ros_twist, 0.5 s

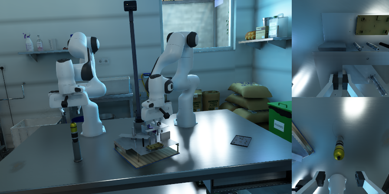R 470 -393 282, 1 0 -100, 0 -100 0, 58. L 429 86 161, 0 0 -100, 42 -91 0, 7. Camera 1630 -83 572, -98 9 -20, 10 99 -6

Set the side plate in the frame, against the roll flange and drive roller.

right_twist: {linear: {x: 0.000, y: 0.000, z: 0.000}, angular: {x: 0.00, y: 0.00, z: 0.00}}
right_gripper: {position: 0.058}
left_twist: {linear: {x: 0.004, y: 0.002, z: -0.047}, angular: {x: -0.02, y: 0.00, z: 0.00}}
left_gripper: {position: 0.000}
